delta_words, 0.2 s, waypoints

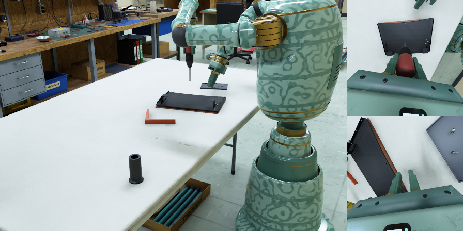R 183 593 1842, -39 90 -21, 51 40 76, 20. L 67 384 1711, 1 100 -1, 81 -1 -59, 36. Base. Camera 648, -1 38 92, 100 2 0

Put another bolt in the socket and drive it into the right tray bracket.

R left 3 down 6 away 47 tipnear 4 cw 26 tipright 14 L left 26 up 7 away 15 tipaway 0 close 10 B500501500
